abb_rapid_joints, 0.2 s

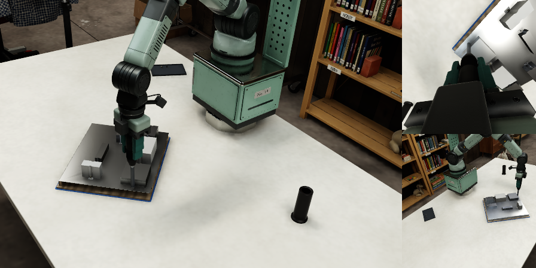R joints -17 49 4 89 -4 43 14, 516 152 917, 0 -1 -100, 15 -99 1, 33. Camera 1040 1033 1687, -54 -62 -57, -78 62 7
MoveAbsJ [-17.0,48.8,3.7,88.6,-4.1,42.8,14.2], vmax, fine, tool0;
g_MoveTo 33.0;

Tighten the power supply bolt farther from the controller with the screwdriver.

MoveAbsJ [-16.8,49.1,3.9,88.8,-3.7,42.0,14.4], vmax, fine, tool0;
g_MoveTo 0.0;
